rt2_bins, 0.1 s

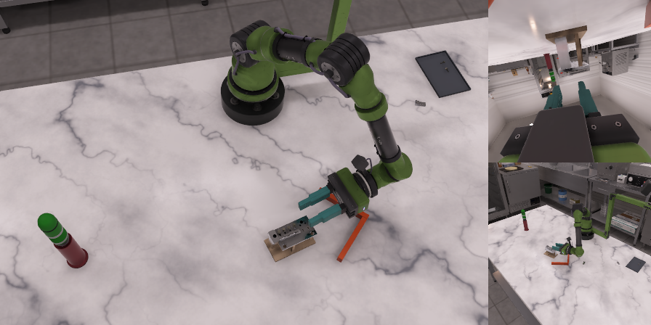R 396 41 97, 25 -96 -15, 97 25 0, 34. Camera 816 -187 1096, -49 10 -86, 20 98 0

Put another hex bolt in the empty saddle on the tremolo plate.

0 127 131 129 128 128 128 150
